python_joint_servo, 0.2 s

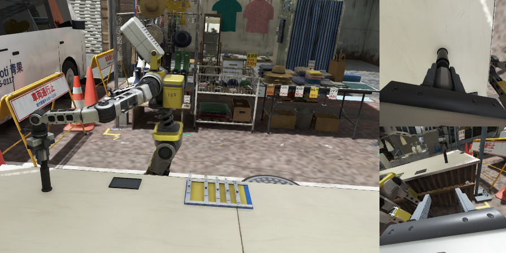R joints 32 62 -49 71 -31 83 -109, 410 -283 920, 0 97 -24, 100 0 -1, 60. L joints 69 63 -71 57 -98 86 -33, 477 532 914, 0 -1 -100, -44 -90 1, 30. Torso joints 444. Base. Camera -232 1843 1608, 3 -94 -34, -100 -5 5
right.servo_j([0.553, 1.086, -0.858, 1.236, -0.539, 1.443, -1.898])
right.gripper.move(0.060)
left.servo_j([1.209, 1.093, -1.239, 0.993, -1.710, 1.494, -0.582])
left.gripper.move(0.030)
torso.move(0.444)
base.move(0.000, 0.000, 0.000)

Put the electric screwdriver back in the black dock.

left.servo_j([1.209, 1.092, -1.239, 0.990, -1.710, 1.493, -0.583])
left.gripper.move(0.065)
